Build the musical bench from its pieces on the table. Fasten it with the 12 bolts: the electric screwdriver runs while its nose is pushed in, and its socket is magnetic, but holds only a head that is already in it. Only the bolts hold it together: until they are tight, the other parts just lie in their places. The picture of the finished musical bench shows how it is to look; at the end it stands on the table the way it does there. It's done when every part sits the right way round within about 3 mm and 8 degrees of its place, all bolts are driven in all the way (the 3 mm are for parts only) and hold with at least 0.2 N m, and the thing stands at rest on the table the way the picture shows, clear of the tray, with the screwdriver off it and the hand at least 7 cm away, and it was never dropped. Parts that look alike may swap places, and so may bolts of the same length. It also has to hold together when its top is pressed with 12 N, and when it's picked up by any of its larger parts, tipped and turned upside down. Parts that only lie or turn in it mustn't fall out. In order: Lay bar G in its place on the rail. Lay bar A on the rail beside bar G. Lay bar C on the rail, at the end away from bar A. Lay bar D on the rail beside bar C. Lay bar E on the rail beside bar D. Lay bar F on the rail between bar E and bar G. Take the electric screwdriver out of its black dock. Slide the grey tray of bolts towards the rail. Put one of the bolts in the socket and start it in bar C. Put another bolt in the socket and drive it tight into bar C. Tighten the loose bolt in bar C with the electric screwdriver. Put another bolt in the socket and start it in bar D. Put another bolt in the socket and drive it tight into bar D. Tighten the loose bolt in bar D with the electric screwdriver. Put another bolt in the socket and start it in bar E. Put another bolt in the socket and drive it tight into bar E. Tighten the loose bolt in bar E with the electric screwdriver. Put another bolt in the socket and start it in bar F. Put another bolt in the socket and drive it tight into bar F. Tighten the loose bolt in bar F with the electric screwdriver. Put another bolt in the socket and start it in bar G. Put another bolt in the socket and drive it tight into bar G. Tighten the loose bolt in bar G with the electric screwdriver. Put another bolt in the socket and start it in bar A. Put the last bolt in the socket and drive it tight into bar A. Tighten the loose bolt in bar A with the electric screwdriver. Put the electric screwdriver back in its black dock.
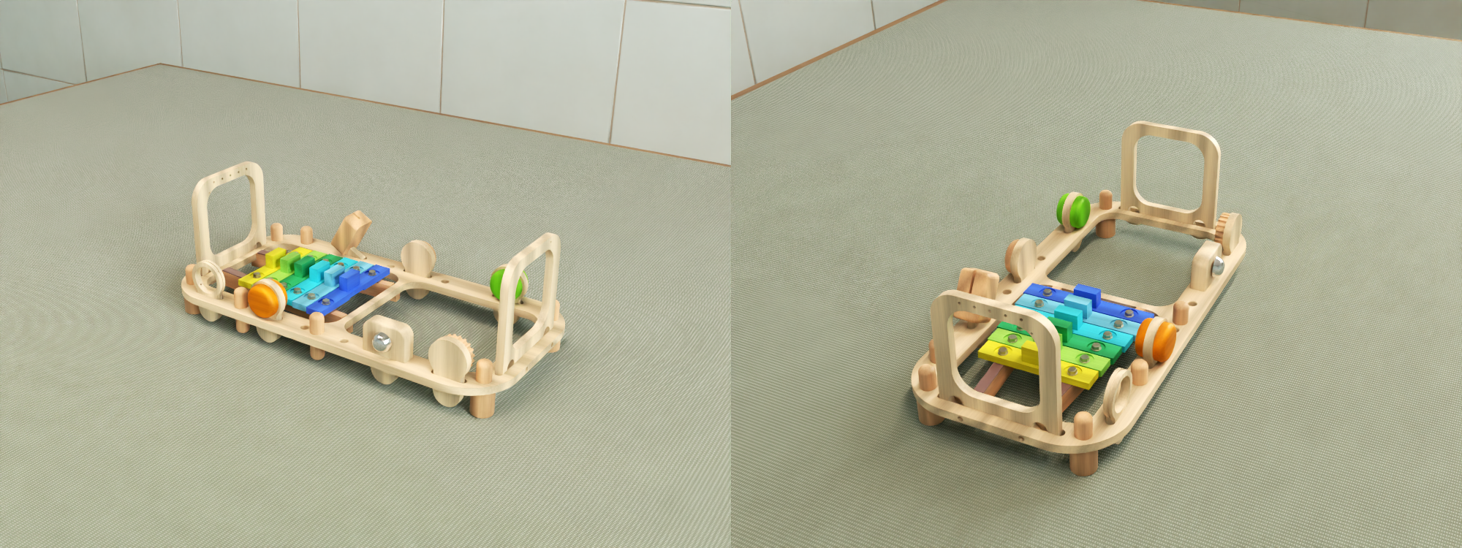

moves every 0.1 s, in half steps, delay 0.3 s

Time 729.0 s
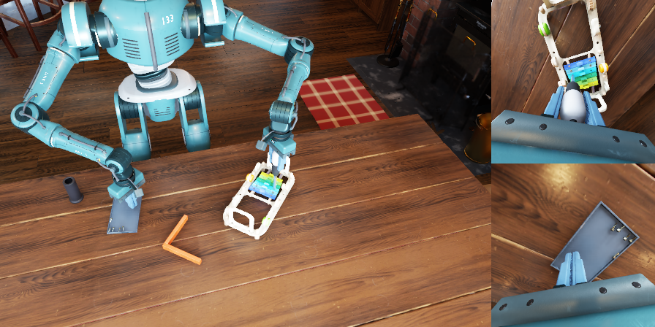C546 R410769449503600498442500419002e340696473 L528736464500600499445501584034e547673538

hold
hold
hold
hold
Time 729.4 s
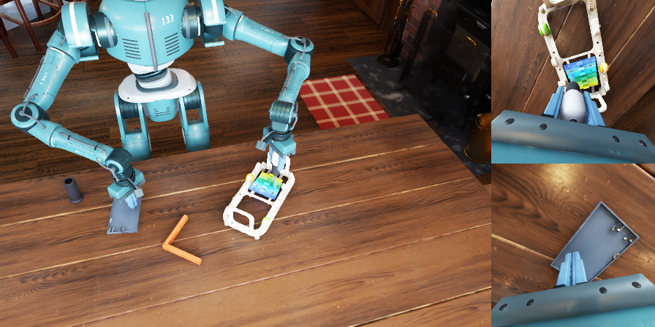C546 R410769449503600498442500419002e340696473 L528736464500600499445501584034e547673538

hold
hold
hold
hold
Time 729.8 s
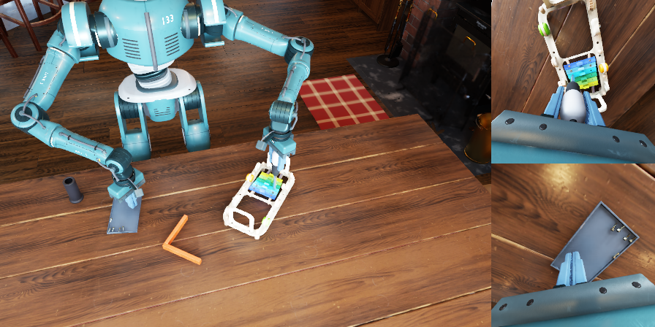C546 R410769449503600498442500419002e340696473 L528736464500600499445501584034e547673538

hold
hold
R500496500
R500492500 L498498498502500498500
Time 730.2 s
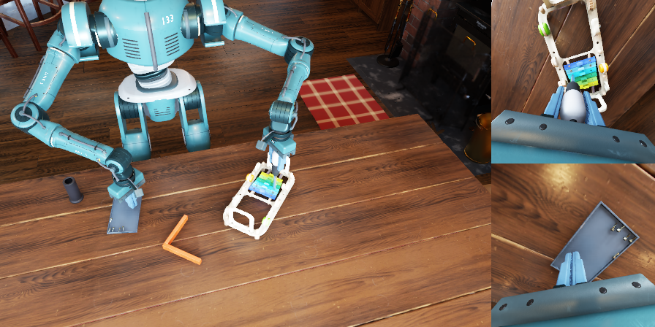C546 R410769449503600498442500419002e340696473 L528736464500600499445501584034e547673538

R502486502500504502500 L490498500500500492500
R505480503502514502500 L484498499501500485500
R509478506505530503500 L477500498502500479500
R514480510507550507500 L471500497503500473500
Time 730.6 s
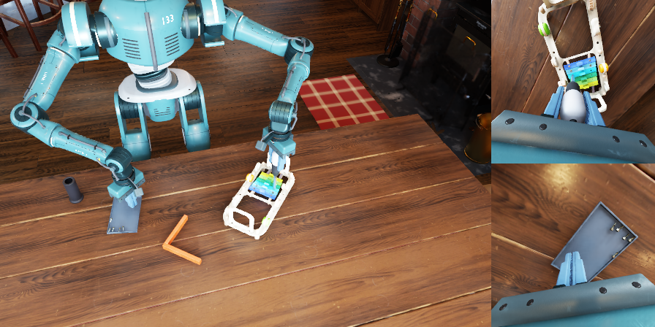C546 R410768449502600498441500419002e340696473 L528736464501600499445501584034e547673538

R521486514510568510500 L463502499502500467500
R528492517514584510500 L461504497501500465500
R530496519518594507500e533516500 L463506497502500467500
R532498520519598504500 L467506498501500471500
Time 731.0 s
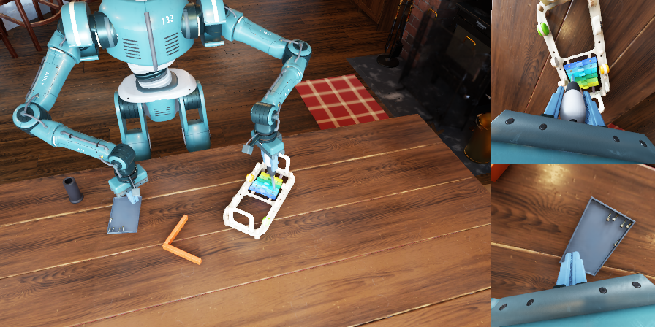C546 R413763450499600502422500438002e342696472 L523736464518598501446509584034e544674533

R536498520523594502500 L473500499500500480500
R541496521530590496500 L480488502500500488500
R543494522539586489500 L486472503
R545494524547578479500 L492454502501500504500
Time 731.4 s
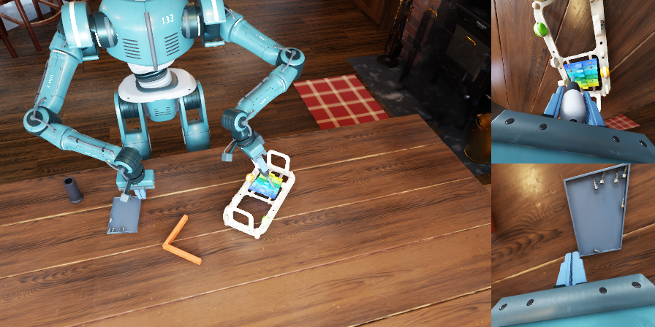C546 R419763453500599516400500500002e349700472 L516737464541591502450521584034e538675523

R547492522553570468500 L492438500500500510500
R546488518551560460500 L490426502499500516500e514456508
R543486512548554452500 L486428501499498525500e516448511
R543486510543552447500 L478438500497496535500
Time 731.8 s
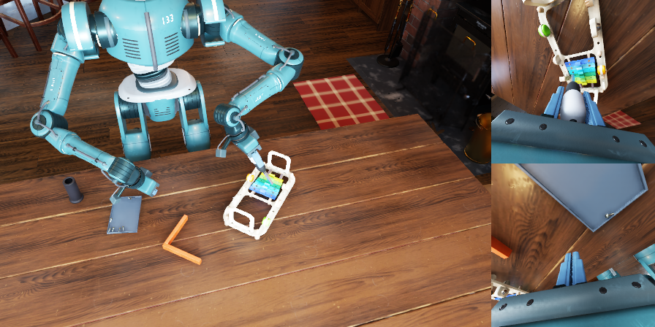C546 R428762457526589538418499557002e350706477 L514730464542591502450521584034e537674521

R542486508537552446500 L463456499496488542500
R547484509530550445500 L449468500494474544500
R549486509521542451500e501548569 L431482499495458536500
R551490509513532463500 L413494500494444523500
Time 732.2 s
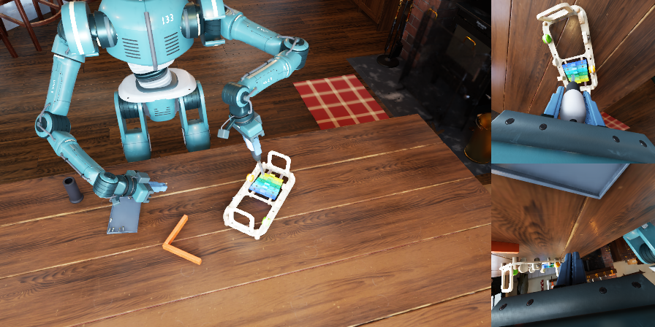C546 R437759460569557545446499584002e346715487 L509717464523597501445512582034e540666524

R552494508508520476500 L400504497498434513500e472510461
R551500511 L392510498499428504500
R545504510501502496500 L394512498500424502500
R534502510 L390512499500422500500
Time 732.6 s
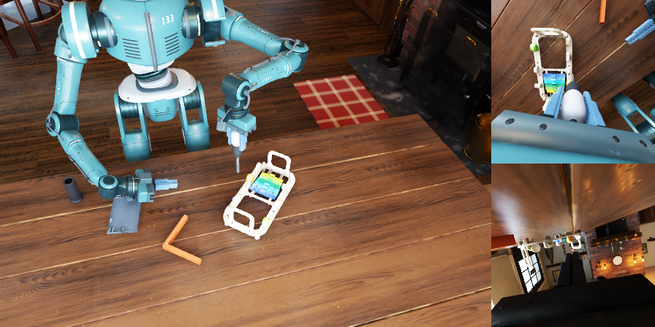C546 R447757462592526528471499596002e346725501 L493714463500600500419500559034e540668523

R522504508 L396512498500426500500
R511502504 L408508497500436500500
L429506499500450502500
L447506502498464500500
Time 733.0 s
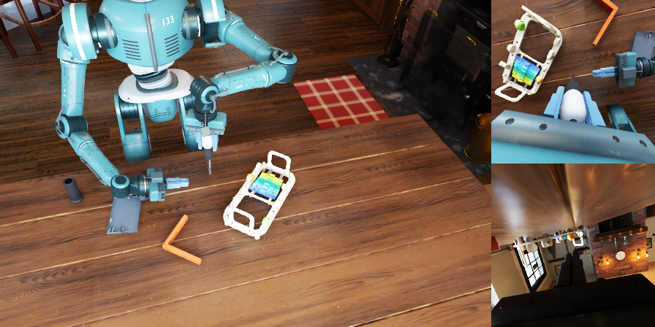C546 R455757464594522527473499596002e352729503 L471717463500600500400500508034e530670512

L470504502498478500500
hold
hold
L500498500500500500500
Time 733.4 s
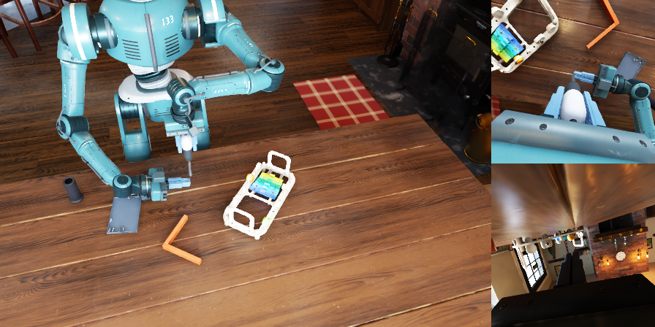C546 R456757464594522527473499596002e353729503 L457719463500600499403500476034e520673504

hold
hold
hold
hold
